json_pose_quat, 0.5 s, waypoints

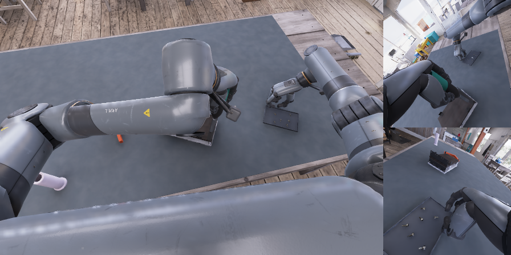R 507 -433 28, -23 6 -97, 24 97 0, 3, tips 17 32 108, 25 60 109, 6 44 75, -13 40 66. L 369 -113 303, 0 0 -100, -70 71 0, 25, tips 16 -26 123, 25 -66 125, 6 -68 125, -14 -60 121. Base. Camera 113 -8 691, 45 -6 -89, -12 -99 0
{"right": {"position": [0.507, -0.433, 0.028], "rotation": [0.119, -0.121, -0.985, -0.015], "gripper": 0.003, "thumb": [0.017, 0.032, 0.108], "index": [0.025, 0.060, 0.109], "middle": [0.006, 0.044, 0.075], "ring": [-0.013, 0.040, 0.066]}, "left": {"position": [0.369, -0.113, 0.303], "rotation": [0.001, 0.378, -0.926, 0.001], "gripper": 0.025, "thumb": [0.016, -0.026, 0.123], "index": [0.025, -0.066, 0.125], "middle": [0.006, -0.068, 0.125], "ring": [-0.014, -0.060, 0.121]}, "base": [0.000, 0.000, 0.000]}

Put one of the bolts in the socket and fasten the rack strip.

{"right": {"position": [0.489, -0.431, 0.018], "thumb": [0.017, 0.033, 0.108]}, "left": {"position": [0.369, -0.113, 0.305], "gripper": 0.010, "thumb": [0.023, -0.064, 0.106], "index": [0.023, -0.041, 0.115], "middle": [0.006, -0.052, 0.118], "ring": [-0.014, -0.061, 0.121]}}
